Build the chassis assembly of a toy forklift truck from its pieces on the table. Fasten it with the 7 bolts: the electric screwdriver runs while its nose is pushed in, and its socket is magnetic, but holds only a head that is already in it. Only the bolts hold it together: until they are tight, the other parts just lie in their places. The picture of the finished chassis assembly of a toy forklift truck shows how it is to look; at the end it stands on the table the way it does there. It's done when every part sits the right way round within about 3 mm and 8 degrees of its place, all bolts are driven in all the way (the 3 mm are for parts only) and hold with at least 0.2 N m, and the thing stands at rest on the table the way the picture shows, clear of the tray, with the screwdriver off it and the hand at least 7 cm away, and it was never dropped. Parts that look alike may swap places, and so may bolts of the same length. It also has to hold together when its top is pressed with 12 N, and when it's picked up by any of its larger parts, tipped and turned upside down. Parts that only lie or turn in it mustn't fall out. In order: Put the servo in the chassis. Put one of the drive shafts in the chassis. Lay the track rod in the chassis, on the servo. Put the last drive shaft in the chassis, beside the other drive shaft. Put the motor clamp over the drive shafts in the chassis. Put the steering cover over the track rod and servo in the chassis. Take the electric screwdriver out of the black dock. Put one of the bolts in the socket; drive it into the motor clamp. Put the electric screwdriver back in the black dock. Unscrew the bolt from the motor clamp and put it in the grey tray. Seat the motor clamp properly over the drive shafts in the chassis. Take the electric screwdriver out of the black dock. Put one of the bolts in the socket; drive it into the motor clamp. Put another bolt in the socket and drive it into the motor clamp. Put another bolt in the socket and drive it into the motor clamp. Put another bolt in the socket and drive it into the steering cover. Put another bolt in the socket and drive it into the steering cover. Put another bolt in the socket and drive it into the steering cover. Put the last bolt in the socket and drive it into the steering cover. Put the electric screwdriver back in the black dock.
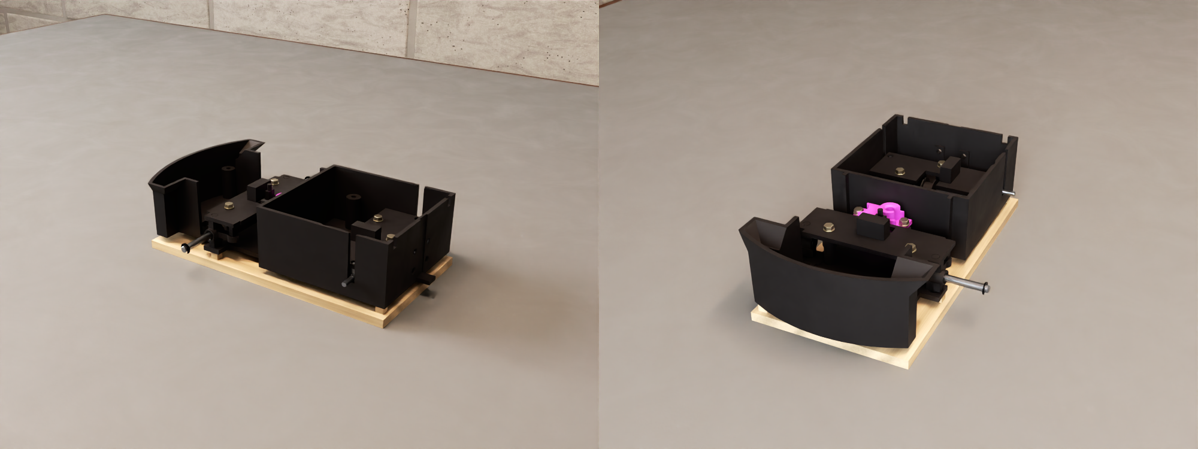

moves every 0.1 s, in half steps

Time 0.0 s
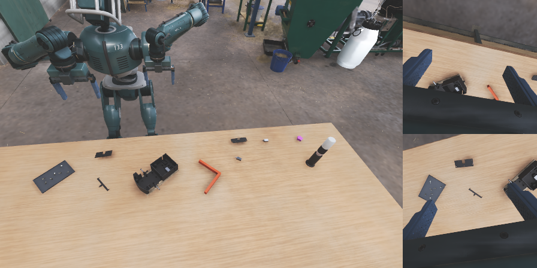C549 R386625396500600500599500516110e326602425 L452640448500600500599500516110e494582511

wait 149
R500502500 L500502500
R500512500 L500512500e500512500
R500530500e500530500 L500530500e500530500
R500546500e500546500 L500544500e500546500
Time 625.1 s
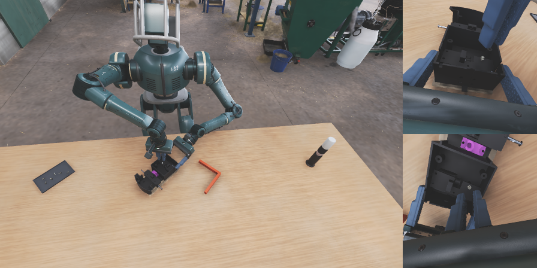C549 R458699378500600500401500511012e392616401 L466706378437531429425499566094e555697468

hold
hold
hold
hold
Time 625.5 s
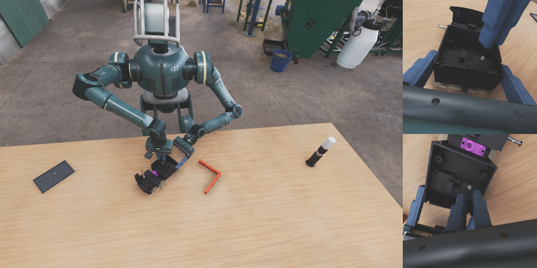C549 R458699378500600500401500511012e392616401 L466706378437531429425499566094e555697468

hold
hold
hold
hold
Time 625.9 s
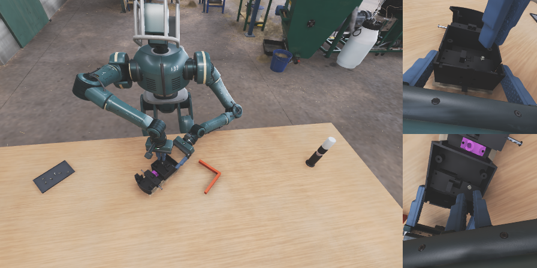C549 R458699378500600500401500511012e392616401 L466706378437531429425499566094e555697468

hold
hold
hold
hold
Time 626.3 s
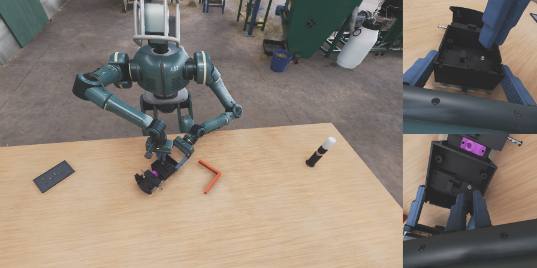C549 R458699378500600500401500511012e392616401 L466706378437531429425499566094e555697468

hold
hold
hold
hold
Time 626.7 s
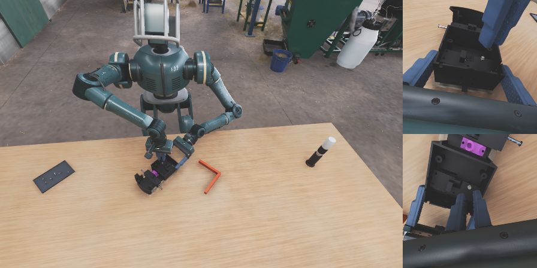C549 R458699378500600500401500511012e392616401 L466706378437531429425499566094e555697468

hold
hold
hold
hold
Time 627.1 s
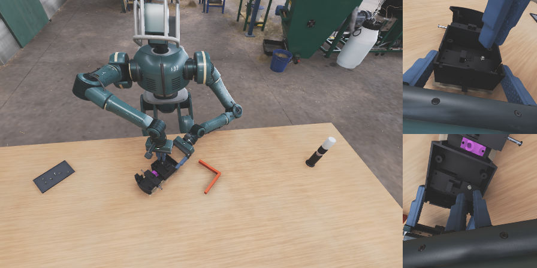C549 R458699378500600500401500511012e392616401 L466706378437531429425499566094e555697468

hold
hold
hold
hold
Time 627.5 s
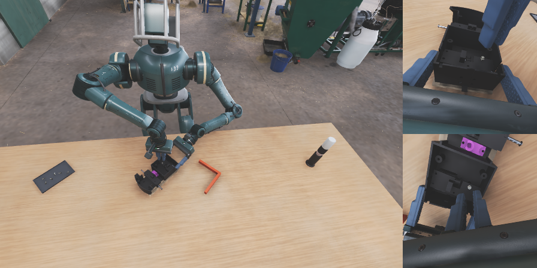C549 R458699378500600500401500511012e392616401 L466706378437531429425499566094e555697468

hold
hold
hold
hold
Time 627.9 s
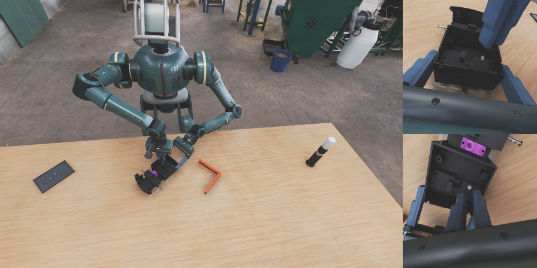C549 R458699378500600500401500511012e392616401 L466706378437531429425499566094e555697468

hold
hold
hold
hold
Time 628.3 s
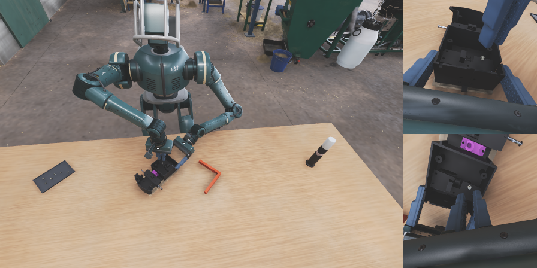C549 R458699378500600500401500511012e392616401 L466706378437531429425499566094e555697468

hold
hold
hold
hold
